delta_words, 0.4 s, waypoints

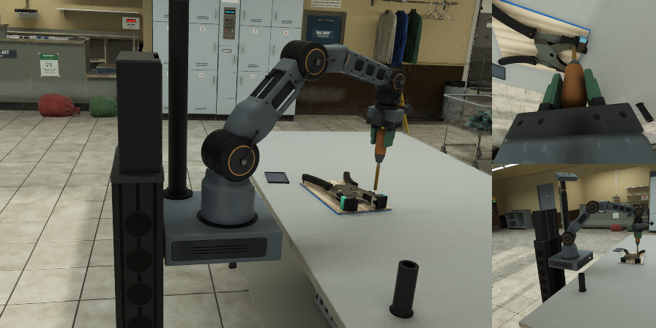R 438 349 1462, 0 100 0, 70 0 -72, 34. Base. Camera 567, 1 29 96, 100 -5 0

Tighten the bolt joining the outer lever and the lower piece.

R right 2 down 1 away 2 tipaway 0 close 10 B500500500
